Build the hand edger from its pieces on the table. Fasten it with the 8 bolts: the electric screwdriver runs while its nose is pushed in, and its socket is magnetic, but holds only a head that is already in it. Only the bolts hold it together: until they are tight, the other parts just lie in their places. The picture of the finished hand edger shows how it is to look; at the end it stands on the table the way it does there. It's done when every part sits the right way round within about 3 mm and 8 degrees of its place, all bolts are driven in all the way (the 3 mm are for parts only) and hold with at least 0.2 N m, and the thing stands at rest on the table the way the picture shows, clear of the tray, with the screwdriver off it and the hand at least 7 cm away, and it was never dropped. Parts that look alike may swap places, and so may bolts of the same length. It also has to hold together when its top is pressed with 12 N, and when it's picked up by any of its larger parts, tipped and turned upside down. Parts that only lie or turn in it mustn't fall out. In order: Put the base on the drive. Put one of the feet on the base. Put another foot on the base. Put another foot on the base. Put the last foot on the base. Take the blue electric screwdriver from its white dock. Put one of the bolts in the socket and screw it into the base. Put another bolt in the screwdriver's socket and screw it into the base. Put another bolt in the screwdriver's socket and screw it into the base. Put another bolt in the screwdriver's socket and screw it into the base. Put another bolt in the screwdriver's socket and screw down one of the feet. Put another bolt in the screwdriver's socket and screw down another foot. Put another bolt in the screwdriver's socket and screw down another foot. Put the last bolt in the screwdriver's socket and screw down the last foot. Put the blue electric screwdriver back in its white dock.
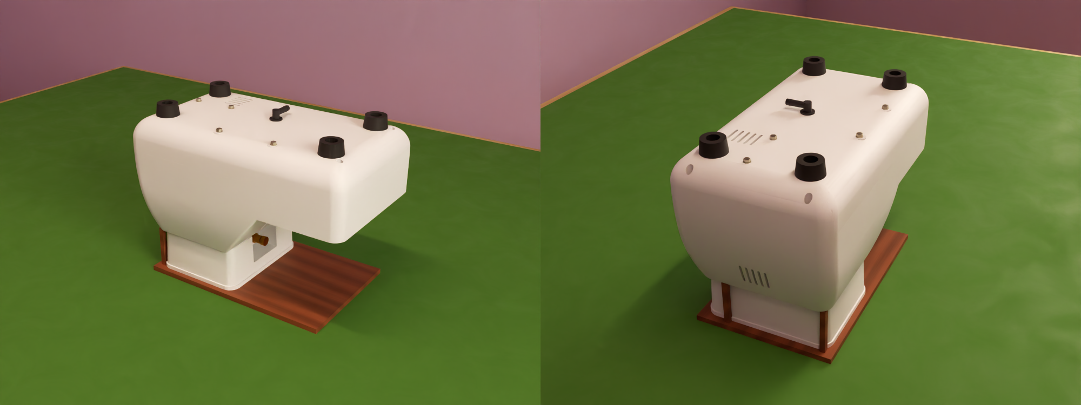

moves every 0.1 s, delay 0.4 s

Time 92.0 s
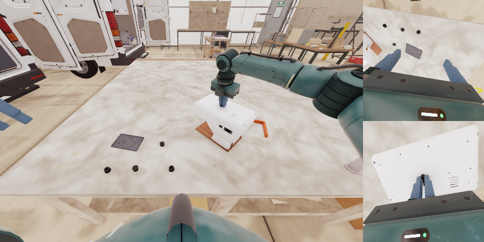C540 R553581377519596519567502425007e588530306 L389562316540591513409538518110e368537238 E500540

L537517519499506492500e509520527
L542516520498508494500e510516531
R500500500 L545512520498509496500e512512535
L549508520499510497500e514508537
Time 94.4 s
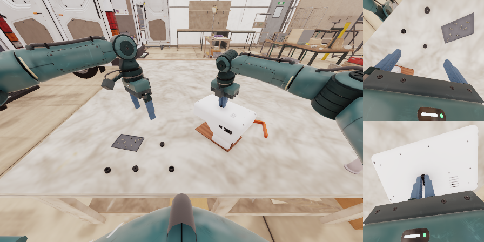C540 R552582377519596519567501425007e588531306 L466570347506600496432507573110e407521299 E500540

hold
hold
hold
hold
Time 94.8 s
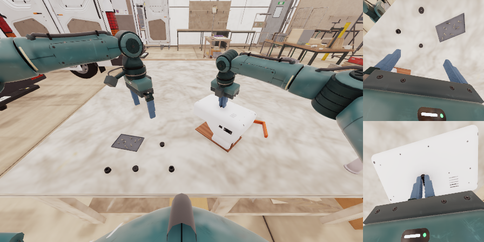C540 R552582377519596519567501425007e588530306 L466569348500600500432500573110e409517299 E500540

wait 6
R500500500500500500518 L500501500500500500460
L500503500500500500460
L502509501500500500460
L504518503500500500460
R500500500 L506528505500500500460
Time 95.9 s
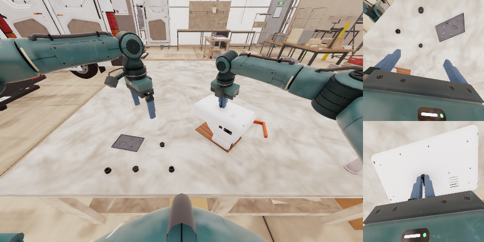C540 R553582377519596519567501425008e588530306 L466569348500600500432500573110e409517299 E500540

R499497500 L509536506500500500462
R499491500500499500516 L511542507
R500485500501496500500 L512545508e513518510
R500481500503492501500 L511547508
